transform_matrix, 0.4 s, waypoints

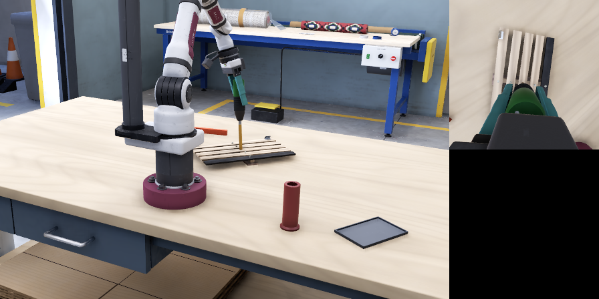R 419 0 180, 7 -29 -96, -65 -74 17, 37. Camera -1171 -719 600, 85 42 -32, 44 -90 2
matrix: 0.760 -0.646 0.075 0.419 -0.604 -0.744 -0.286 0.000 0.240 0.173 -0.955 0.180; gripper: 0.037

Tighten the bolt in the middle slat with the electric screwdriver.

matrix: 0.779 -0.627 0.009 0.432 -0.584 -0.732 -0.351 0.013 0.227 0.268 -0.936 0.175; gripper: 0.000
